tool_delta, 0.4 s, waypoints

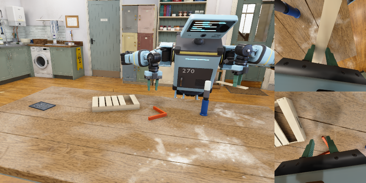R 111 359 1184, 0 100 0, 98 1 21, 41. L 622 292 1087, 0 100 1, 80 -1 60, 36. Base. Camera 491, 1 31 95, 100 -2 0

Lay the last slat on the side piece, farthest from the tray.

R501500500500501500500 L526416402501500550465 B500499500
